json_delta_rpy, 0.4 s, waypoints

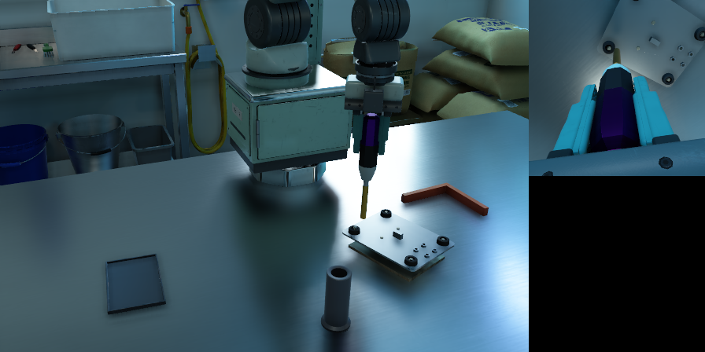R 386 -2 982, 0 1 -100, 52 86 0, 32. Camera 1160 -483 1364, -84 30 -44, 34 94 -1

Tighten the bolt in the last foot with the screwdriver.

{"arm": {"position": {"x": -3.9, "y": -5.0, "z": -6.0}, "rotation": {"roll": -0.1, "pitch": -0.1, "yaw": -0.1}, "grip": 0.00}}
